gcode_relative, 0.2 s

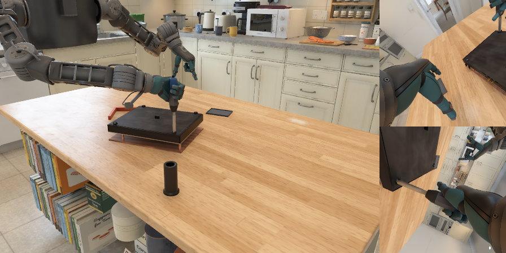R 749 43 204, 85 41 -33, -44 89 -4, 0, tips 66 96 78, 21 32 76, 5 29 62, -12 30 63. L 471 329 189, 0 0 -100, -98 -18 0, 72, tips 15 13 123, 15 -106 124, 6 -44 75, -10 -40 66. Base. Camera 1432 -708 521, -62 69 -38, 75 67 -1

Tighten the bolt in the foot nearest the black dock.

T1 G91 G1 X-0.2 Y0.8 Z-2.3
T2 G91 G1 X0.0 Y0.0 Z0.0 A0.0 B0.0 C0.0 S72.0
